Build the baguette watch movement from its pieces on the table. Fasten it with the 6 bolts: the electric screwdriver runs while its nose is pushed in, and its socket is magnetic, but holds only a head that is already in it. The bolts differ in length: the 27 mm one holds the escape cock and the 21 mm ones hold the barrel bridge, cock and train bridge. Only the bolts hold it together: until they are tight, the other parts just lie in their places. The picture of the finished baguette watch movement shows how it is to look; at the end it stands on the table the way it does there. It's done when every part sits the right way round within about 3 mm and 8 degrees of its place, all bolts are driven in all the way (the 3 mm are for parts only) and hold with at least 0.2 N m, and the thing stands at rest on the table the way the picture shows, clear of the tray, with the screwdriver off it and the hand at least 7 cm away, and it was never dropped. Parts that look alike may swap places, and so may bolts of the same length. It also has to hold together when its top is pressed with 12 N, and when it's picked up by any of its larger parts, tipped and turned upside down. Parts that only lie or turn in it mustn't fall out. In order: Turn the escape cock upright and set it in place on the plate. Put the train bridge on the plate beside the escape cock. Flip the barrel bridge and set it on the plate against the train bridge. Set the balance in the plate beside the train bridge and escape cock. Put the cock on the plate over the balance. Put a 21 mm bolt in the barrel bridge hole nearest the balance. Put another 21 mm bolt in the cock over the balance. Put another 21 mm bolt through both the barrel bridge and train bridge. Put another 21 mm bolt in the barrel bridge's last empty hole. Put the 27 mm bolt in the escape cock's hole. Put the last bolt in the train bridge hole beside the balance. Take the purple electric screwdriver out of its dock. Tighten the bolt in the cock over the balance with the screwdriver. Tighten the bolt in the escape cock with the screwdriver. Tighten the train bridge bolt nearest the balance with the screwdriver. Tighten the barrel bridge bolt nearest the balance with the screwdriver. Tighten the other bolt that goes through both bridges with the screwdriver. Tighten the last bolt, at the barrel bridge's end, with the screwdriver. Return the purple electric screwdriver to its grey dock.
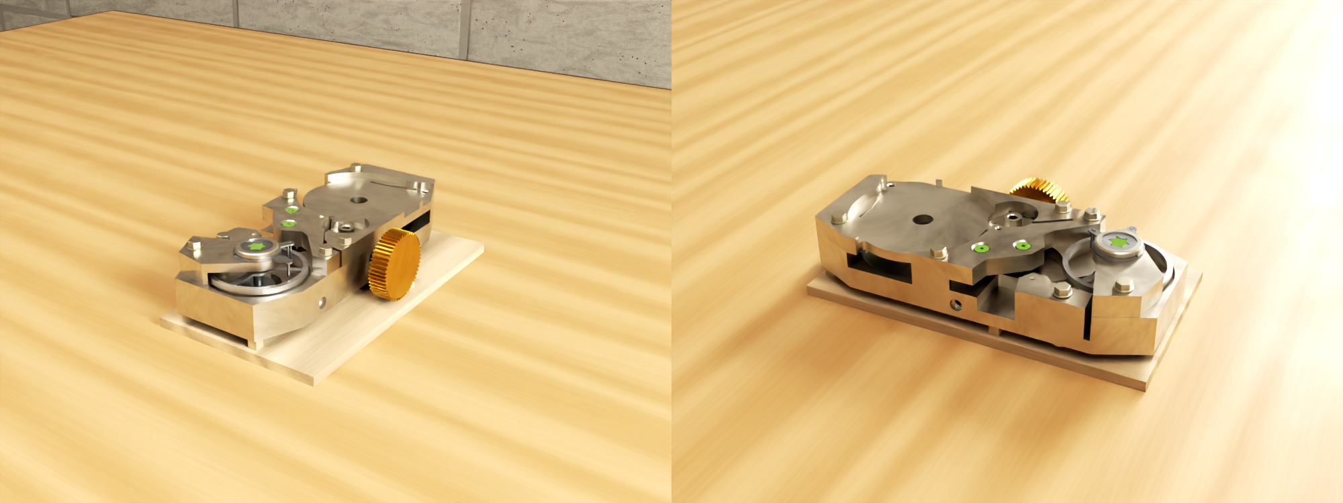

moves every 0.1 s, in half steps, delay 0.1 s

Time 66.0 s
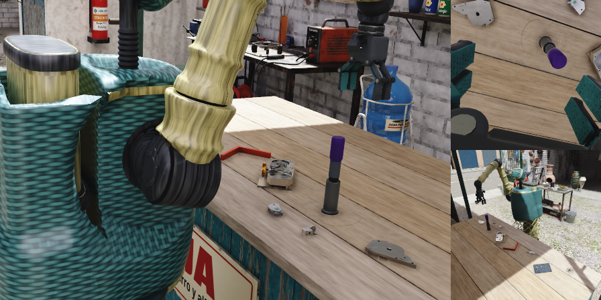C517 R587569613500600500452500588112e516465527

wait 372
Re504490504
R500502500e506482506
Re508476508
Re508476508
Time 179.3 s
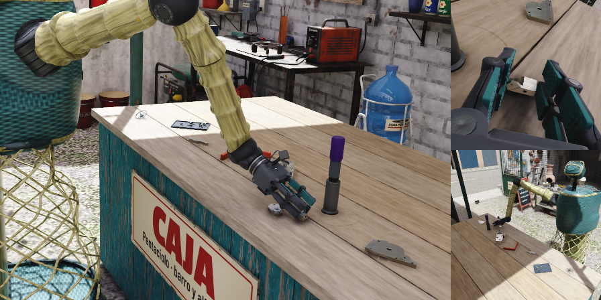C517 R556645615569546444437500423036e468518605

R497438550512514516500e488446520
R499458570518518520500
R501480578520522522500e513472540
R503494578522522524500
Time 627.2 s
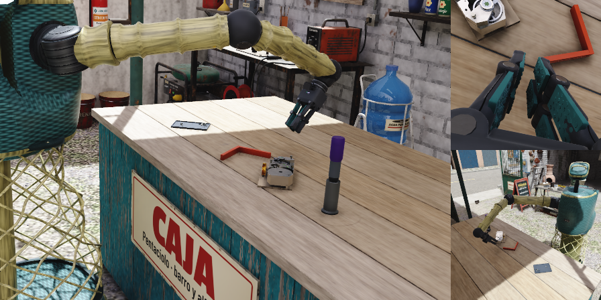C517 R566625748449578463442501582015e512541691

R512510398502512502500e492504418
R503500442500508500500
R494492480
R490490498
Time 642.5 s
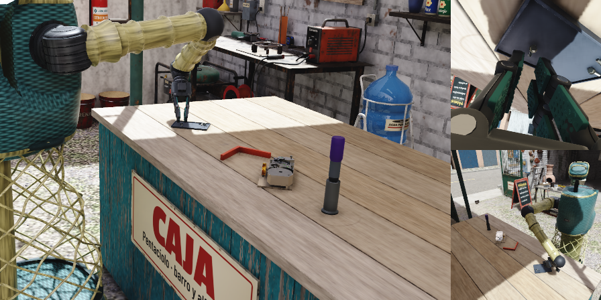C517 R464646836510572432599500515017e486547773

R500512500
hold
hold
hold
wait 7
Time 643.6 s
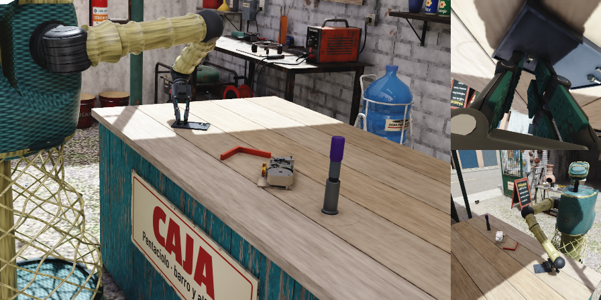C517 R464648836510572432599500515017e486548774

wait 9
R498498502
hold
R498498502
R498500502500500500483
hold
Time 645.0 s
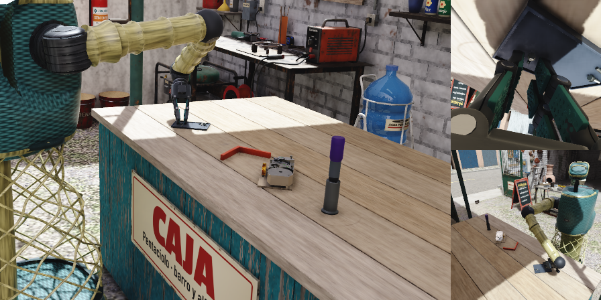C517 R464648836510572432599500515017e486548774

hold
hold
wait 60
R500498500
R500488500
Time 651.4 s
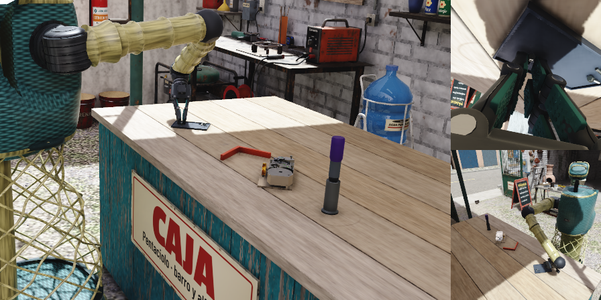C517 R464648836510572432599500515008e486548774

R500474500
R500458498
R500450498
R500452500
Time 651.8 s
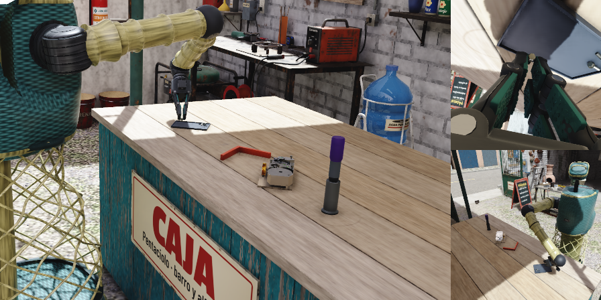C517 R464642836510572432599500515008e486545773

R500464500e500484494
R500480502
R500494500
hold
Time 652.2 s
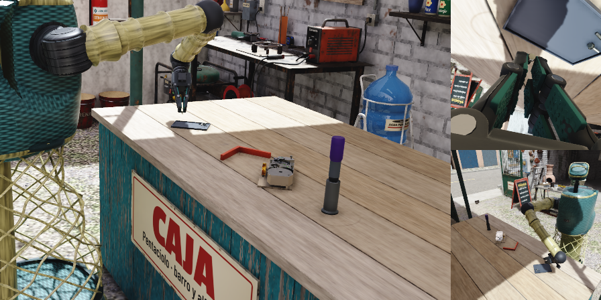C517 R464635836510572432599500515008e486540772

hold
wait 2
R504500496 B500500492
R516500482500504500500 B500500477
R535498457500510500500 B500500460
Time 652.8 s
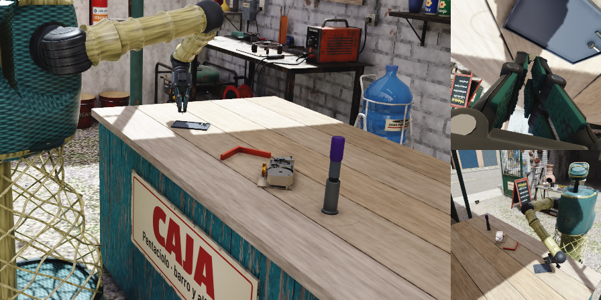C517 R465635835510572431599500514008e486540770

R545498439500512502500e539494439 B500500447
R541500435500512502500 B500500438
R529500447500510500500 B500500434
R513500468500506500500 B500500436
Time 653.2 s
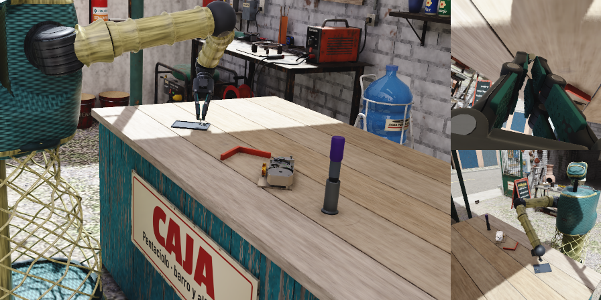C517 R486635803494572431600501492008e497538736

R502498492 B500500443
R492498518498498500500 B500500456
R485498544498492498500e491508540 B500500472
R479500568500488498500
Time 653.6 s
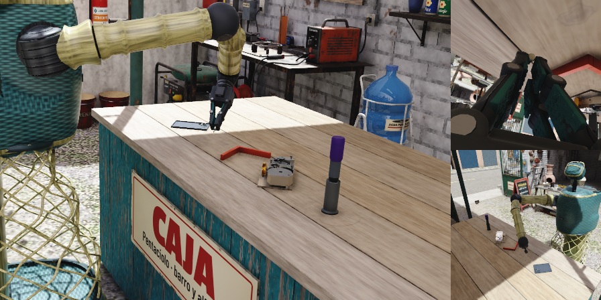C517 R498635774481572434596501473008e496538707

R475500574500486500500
R477500562500488500500
R485500536e491508534
R494500516500498500500
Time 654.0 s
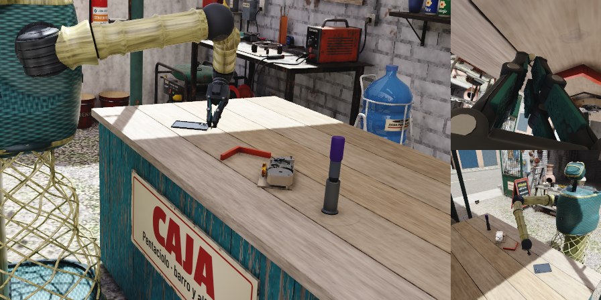C517 R494635785486572432598500480008e493539717

R498500506500498500500
hold
hold
hold
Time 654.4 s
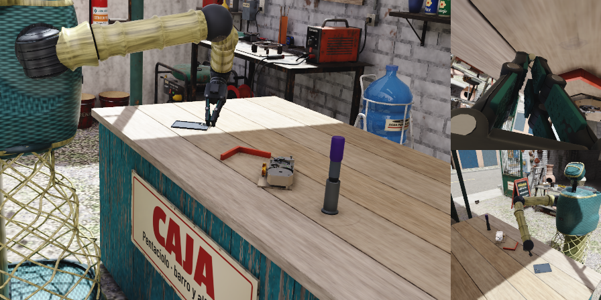C517 R493635787487572432598500481008e492540719

hold
hold
hold
R502488496502504500500
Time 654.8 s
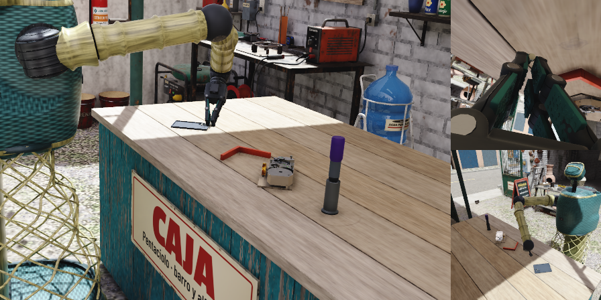C517 R493635787487572432598500481008e492540719

R504472492504510500500
R508466484506520498500
R514470476508530496500
R515478470510536496500
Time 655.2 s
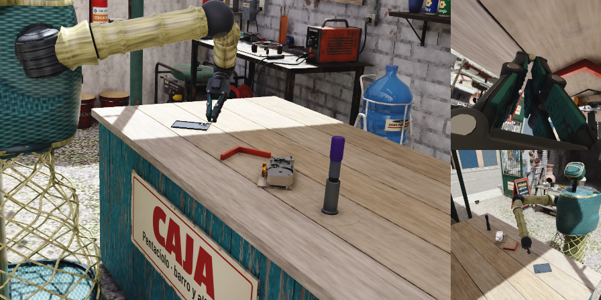C517 R494630785481574436596500471008e493537715

R517482468510538498500e515494428
R517486470510538496500
R515492472510536494500
R515494472510536494500
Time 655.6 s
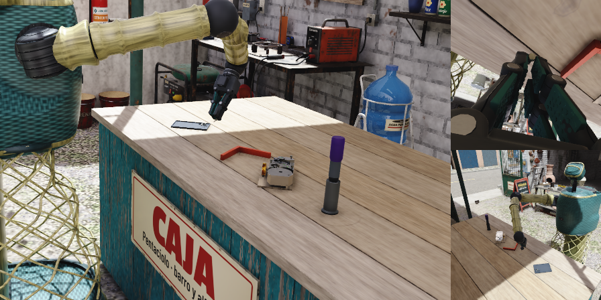C517 R498627778468580449584500446008e496534700

R517494470510536494500
R517496470510536492500e505498428
R517498470508536492500
R515498472508536492500
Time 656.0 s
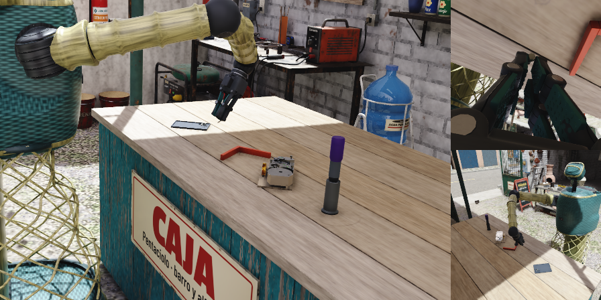C517 R502626772461585465567500426008e497533686

R517496472508538490500
R517496472506536490500
R517498470506536490500
R517502470504538490500e493494436
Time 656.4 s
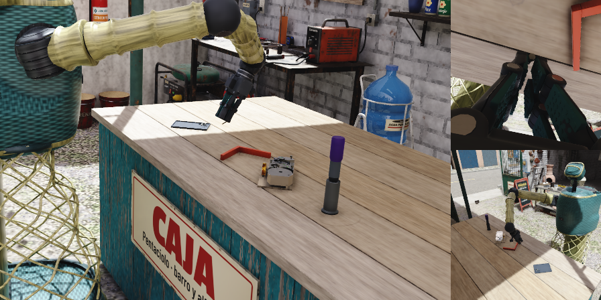C517 R506625766459589480544500410008e496530672

R517500472504538490500
R517500472504536490500
R517498470502536488500
R517498470502536488500
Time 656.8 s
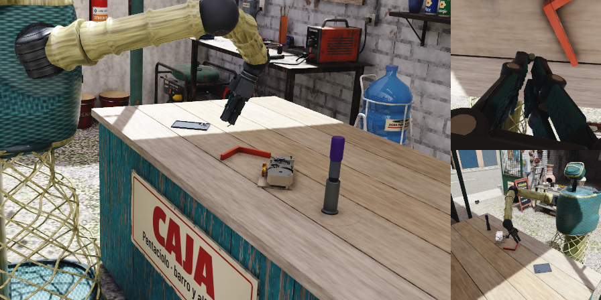C517 R510626759462592493518500402008e494528659

R517498470502536488500
R517502470500536488500e483490452
R519500470498536488500
R517500470498536490500
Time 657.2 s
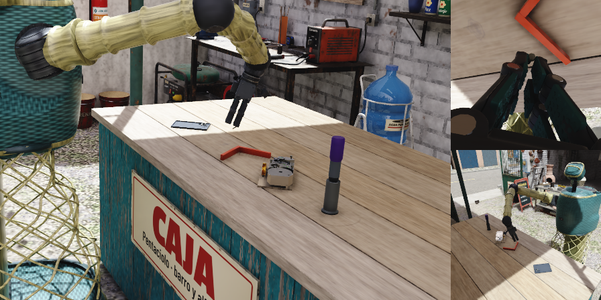C517 R514626753470595503490500400008e491525648

R519498472498536488500
R517498472496536488500
R517498470496536488500
R517500468496536490500e485482472
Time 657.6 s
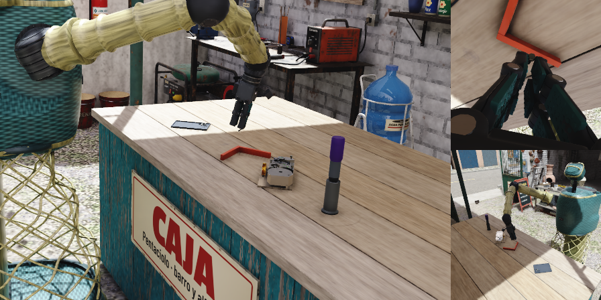C517 R518626746480598508464500407008e487521641

R519500468494536490500
R519500470494536490500
R517498470494536490500
R515498470492536490500e484478490
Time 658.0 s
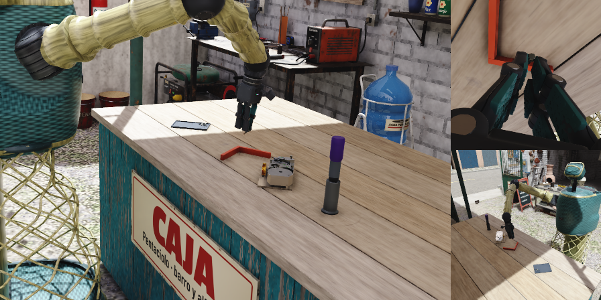C517 R522626739489599508440500420008e484516637

R517498470492536492500
R519500470492538492500
R519498470490536492500
R515500468490536494500
